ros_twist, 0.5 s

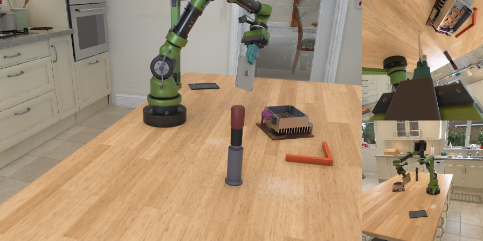R 292 157 224, -10 -62 -78, 87 -43 23, 2. Camera 464 -1164 485, -30 88 -36, 95 32 0

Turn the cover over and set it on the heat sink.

twist: {linear: {x: 0.085, y: -0.049, z: -0.053}, angular: {x: -0.60, y: -0.82, z: 0.09}}
gripper: {position: 0.001}
